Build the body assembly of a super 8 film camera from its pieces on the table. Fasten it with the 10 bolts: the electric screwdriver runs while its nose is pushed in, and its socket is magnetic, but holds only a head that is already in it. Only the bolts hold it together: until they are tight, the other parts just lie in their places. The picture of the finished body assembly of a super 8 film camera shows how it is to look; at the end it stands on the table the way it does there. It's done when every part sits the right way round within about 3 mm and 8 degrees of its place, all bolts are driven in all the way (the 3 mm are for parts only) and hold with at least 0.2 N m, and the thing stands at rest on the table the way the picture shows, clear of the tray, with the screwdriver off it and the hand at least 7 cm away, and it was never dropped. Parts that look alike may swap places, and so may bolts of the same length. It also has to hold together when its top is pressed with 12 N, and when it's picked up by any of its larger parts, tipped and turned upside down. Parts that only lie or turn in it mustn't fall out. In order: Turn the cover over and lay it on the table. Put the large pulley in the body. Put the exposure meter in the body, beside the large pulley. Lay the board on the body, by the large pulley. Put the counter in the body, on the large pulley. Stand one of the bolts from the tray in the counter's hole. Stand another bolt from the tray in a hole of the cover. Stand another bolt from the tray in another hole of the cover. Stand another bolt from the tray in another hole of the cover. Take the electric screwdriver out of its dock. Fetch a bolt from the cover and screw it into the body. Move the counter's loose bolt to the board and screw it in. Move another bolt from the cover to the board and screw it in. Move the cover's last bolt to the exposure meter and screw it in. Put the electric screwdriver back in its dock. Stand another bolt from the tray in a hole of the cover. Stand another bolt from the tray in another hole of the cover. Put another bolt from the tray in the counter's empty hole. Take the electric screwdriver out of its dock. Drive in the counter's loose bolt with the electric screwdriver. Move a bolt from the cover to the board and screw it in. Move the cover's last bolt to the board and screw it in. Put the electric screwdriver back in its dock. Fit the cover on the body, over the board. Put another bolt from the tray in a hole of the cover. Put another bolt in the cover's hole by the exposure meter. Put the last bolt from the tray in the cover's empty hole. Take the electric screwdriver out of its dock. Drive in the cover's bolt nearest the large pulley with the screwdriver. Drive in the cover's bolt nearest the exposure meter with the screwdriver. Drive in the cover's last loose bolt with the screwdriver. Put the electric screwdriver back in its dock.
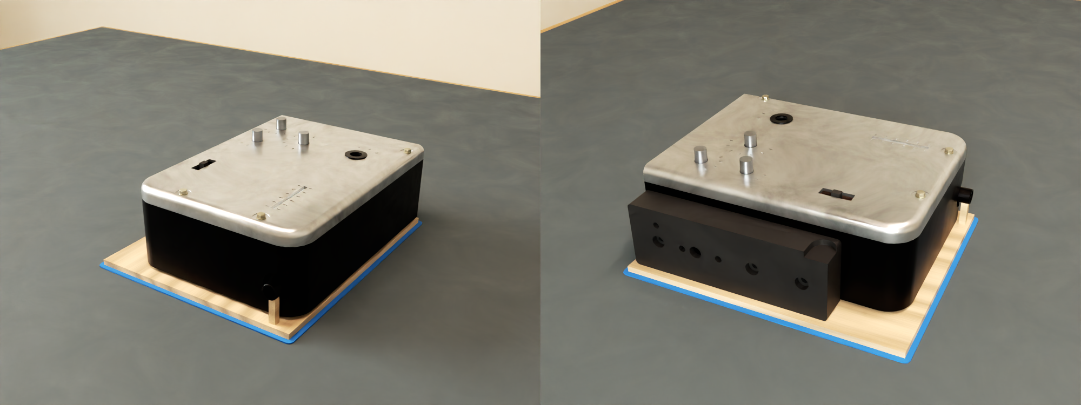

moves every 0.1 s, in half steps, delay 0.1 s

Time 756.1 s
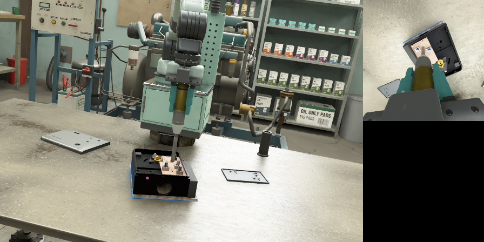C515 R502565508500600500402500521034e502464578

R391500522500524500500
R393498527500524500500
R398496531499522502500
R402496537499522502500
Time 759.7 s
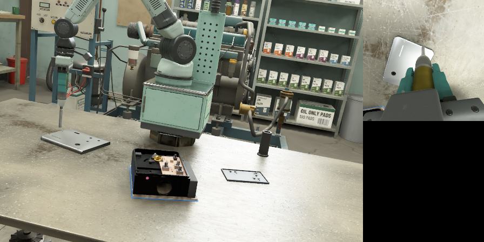C515 R401585610500600500490500600034e451462612

hold
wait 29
R502502501
R506504500
R510506502
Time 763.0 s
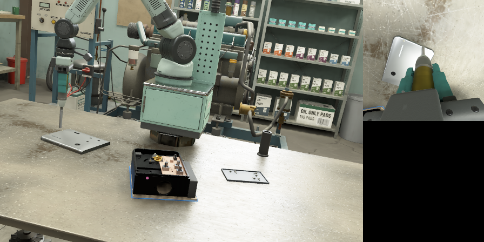C515 R401586610500600500490500600034e451462612

R510506502
R508506501
R504504500
R503504499
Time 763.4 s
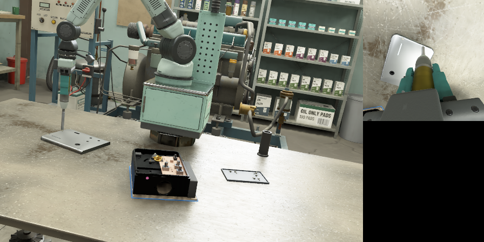C515 R403587610500600500490500600034e451462612

R501504498
R500504500
R500506500
R500508500
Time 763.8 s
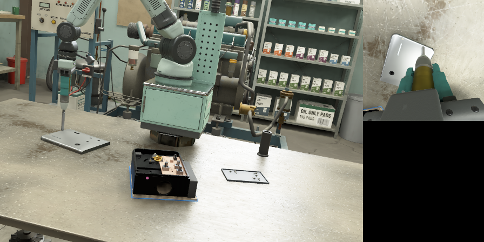C515 R403588610500600500490500600034e451463612

R500510500
R500510500
hold
R502506501
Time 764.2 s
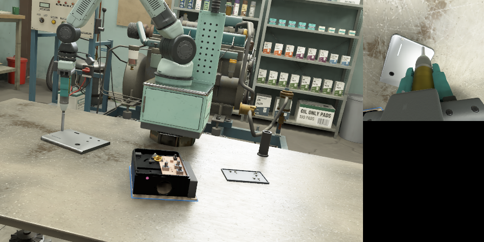C515 R403589610500600499490501600034e450463612

hold
hold
hold
hold
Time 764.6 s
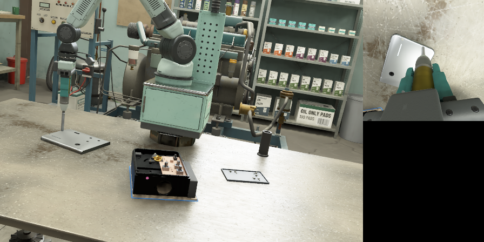C515 R403589610500600499490501600034e450463612

hold
hold
hold
hold
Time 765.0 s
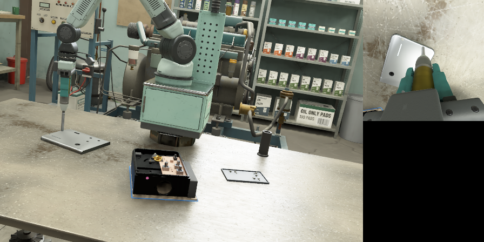C515 R403589610500600499490500600034e450463612

hold
hold
hold
hold
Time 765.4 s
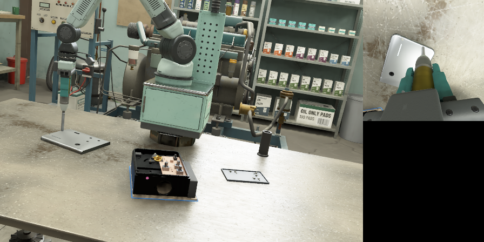C515 R403589610500600499490501600034e450463612

hold
hold
hold
hold
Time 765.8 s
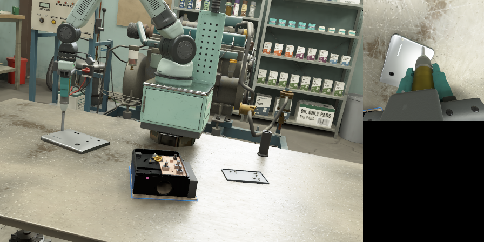C515 R403589610500600499490501600034e450463612

hold
hold
hold
hold
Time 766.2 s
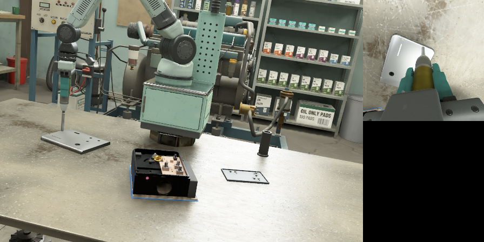C515 R403589610500600499490500600034e450463612

hold
R500504500
R500502500
R502498501
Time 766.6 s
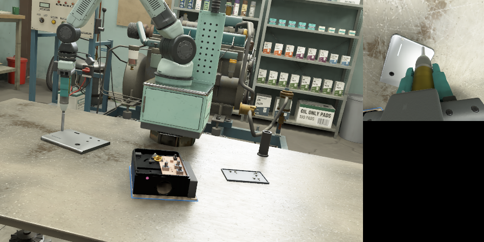C515 R403589610500600500490500600034e450463612

R502494501
R500490500
R497484501
R497476501
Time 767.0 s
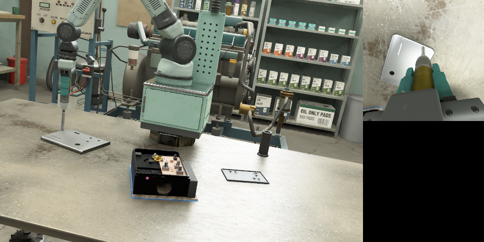C515 R403587610500600500490500600034e451462612

R500468500
R500456500
R500446500
R502438494
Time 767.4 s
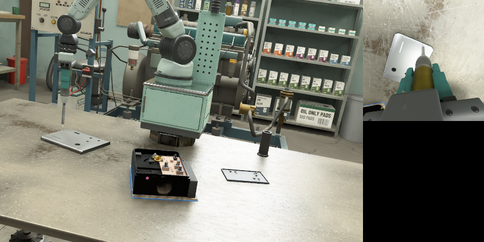C515 R403578610500600500490500600034e457458613

R508438486500496500500
R514446471500490500500
R520460452500486500500
R528476432500480500500
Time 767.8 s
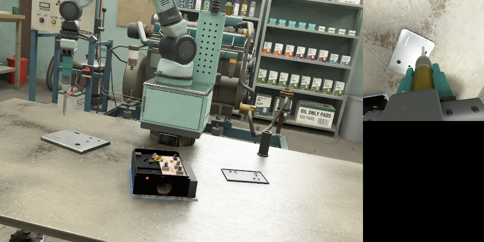C515 R406567604500600500484500599034e465453614

R540488415500474500500
R549496410500472500500
R556498408500470500500
R561496411500470500500
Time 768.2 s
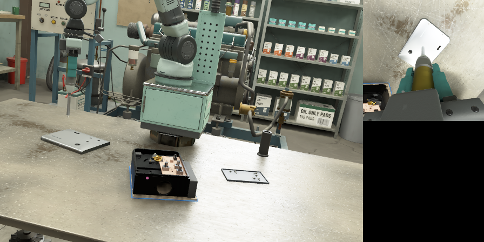C515 R416566585500600500464500593034e471452609

R567496413500470500500
R569498418500470500500
R571502423498470499500
R576502428498470499500
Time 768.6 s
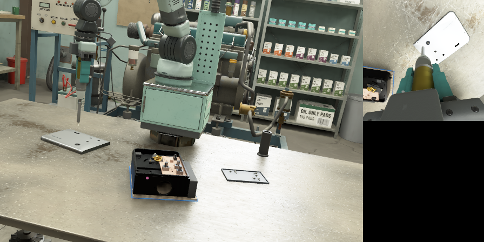C515 R433566565500600500442500581034e478451605

R580500432500470500500
R583498437500472500500
R588500439500472500500
R590498445501470498500
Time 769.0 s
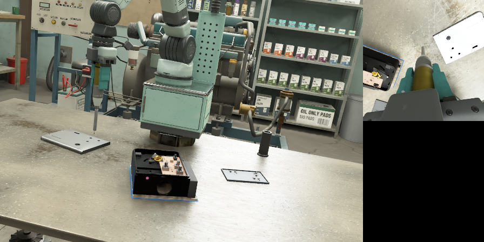C515 R449566553500600500427500569034e485451601

R592494452501470498500
R595494455498470499500
R596498462498470499500
R603500467500470500500
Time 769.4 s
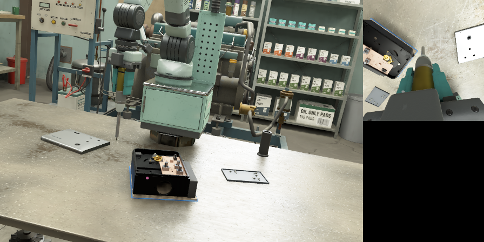C515 R470566544500600500414500551034e491451599

R607500473500470500500
R606498479500470500500
R604496485500470500500
R602498489501470498500
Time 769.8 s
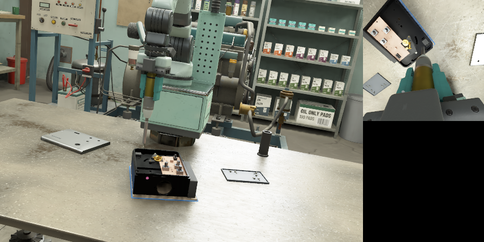C515 R493566539500600500404500530034e499451598

R595502496501472498500
R587506499500476500500
R569508501500480500500
R543508501500486500500
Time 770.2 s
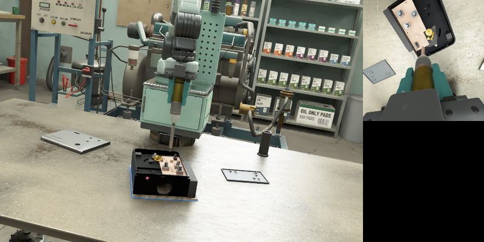C515 R511567539500600501401500512034e505451596

R526508500
R511506500
hold
R500500500
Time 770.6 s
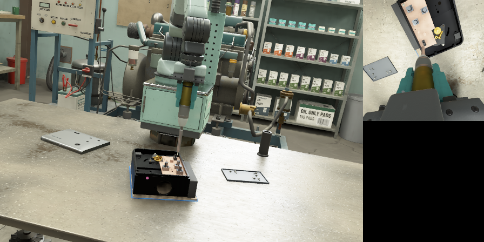C515 R515569539500600500400500509034e506452595

hold
hold
hold
hold
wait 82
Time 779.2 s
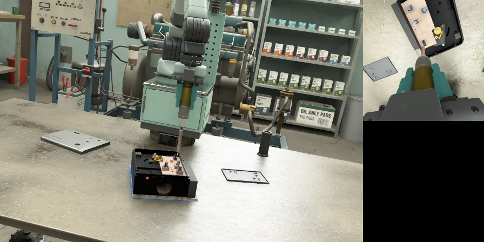C515 R514569539500600500400500509034e506452595

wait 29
R499500502
R498502504
R500506506
R500506506
R500506506
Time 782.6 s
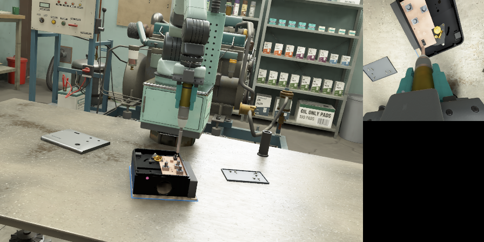C515 R514570540500600500400500509034e506452595

R500504504
R501504503
R500502500
R500504500
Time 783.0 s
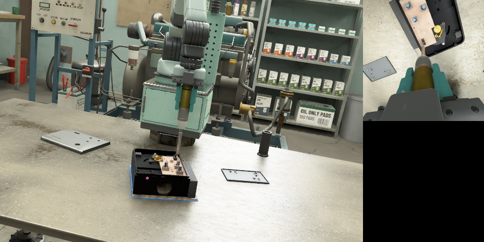C515 R514572540500600500400500509034e506452595

R500504500
R500498500
hold
hold
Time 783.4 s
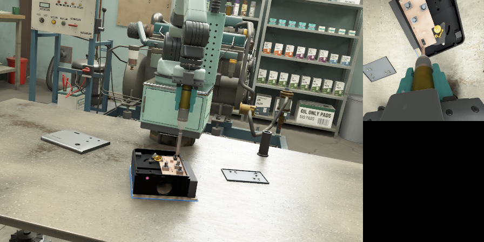C515 R514572540500600500400500509034e506452594

hold
hold
hold
hold
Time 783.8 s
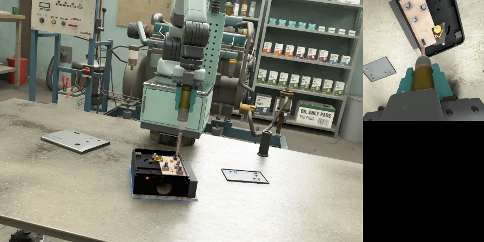C515 R514572540500600500400500509034e506452594

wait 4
R503500499
hold
R502500501
R499498502
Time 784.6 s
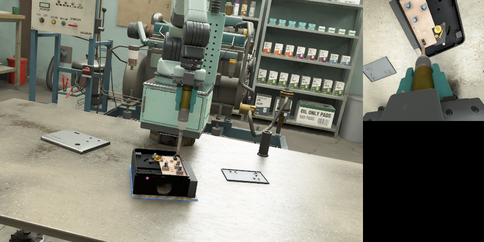C515 R515572540500600500400500509034e507453594

R497498503
hold
R498498499
hold
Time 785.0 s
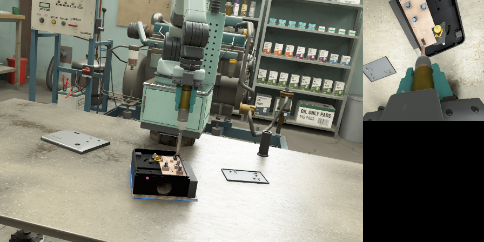C515 R514572541500600500400500509034e506452594

R499498497
R499498497
R501498498
hold
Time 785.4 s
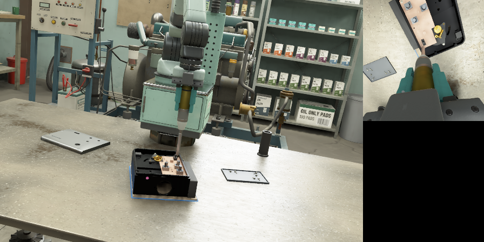C515 R514572540500600501400500509034e506453594

R502500501
R500500500
R500502500
R500504500
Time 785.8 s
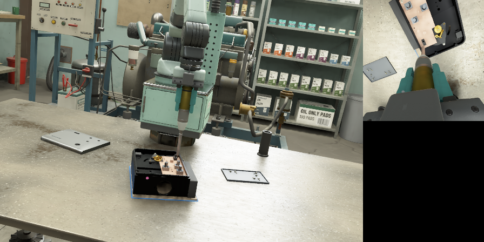C515 R514573540500600501400500509034e506453594

R500504500
R498504499
hold
R498502499
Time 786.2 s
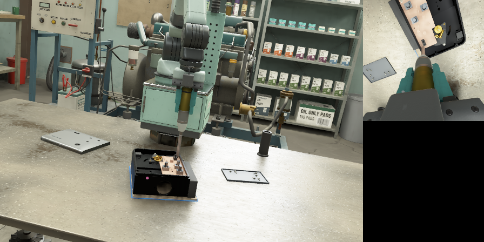C515 R514574540500600501400500509034e506453593

R499504502
hold
R500504500
hold
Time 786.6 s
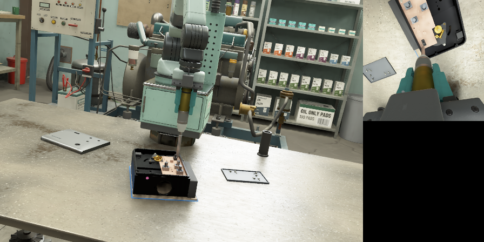C515 R514574540500600500400500509034e506453593

R498504499
R500498500
hold
hold
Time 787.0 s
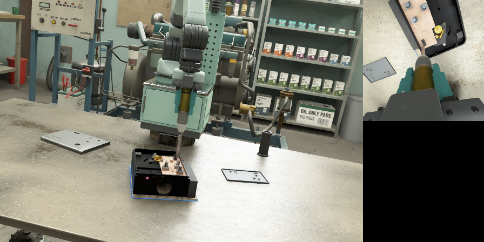C515 R514574540500600501400500509034e506453593

hold
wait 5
R497500501
R497502501
R499504502
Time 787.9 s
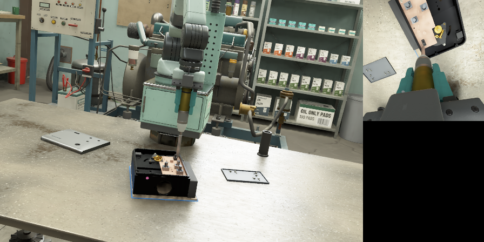C515 R514574540500600500400500509034e506453593

R499506502
R499506502
R499506502
hold
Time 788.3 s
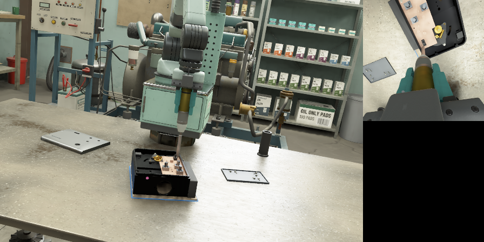C515 R514574540500600500400500509034e506453593

R499506502
hold
hold
hold
